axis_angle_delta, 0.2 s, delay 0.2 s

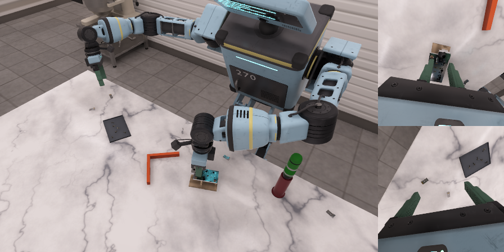R 439 -636 130, 13 29 -95, 63 72 30, 110. L 560 10 80, 0 -1 -100, -91 -41 0, 35. Base. Camera 989 261 798, -58 -40 -71, -58 81 1

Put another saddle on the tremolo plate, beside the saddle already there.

right position: 3.8 0.1 -4.8; rotation: -0.59 0.74 -0.34 5.5
left position: 0.0 0.0 0.1; rotation: -0.82 -0.47 0.32 0.1
base: 0.0 0.0 0.0
